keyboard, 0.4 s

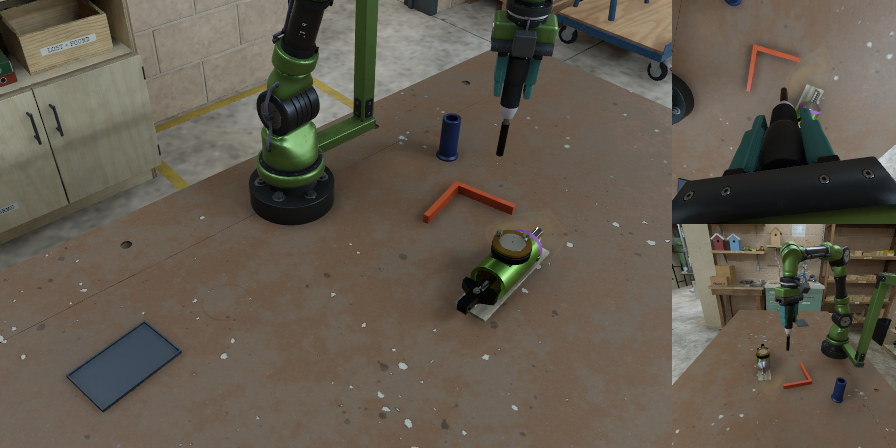R 296 575 1012, 0 100 0, 98 0 -18, 37. Camera 871, 0 65 76, 100 0 0

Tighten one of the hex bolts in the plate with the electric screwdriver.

> a8 f14 s90 e14 x10
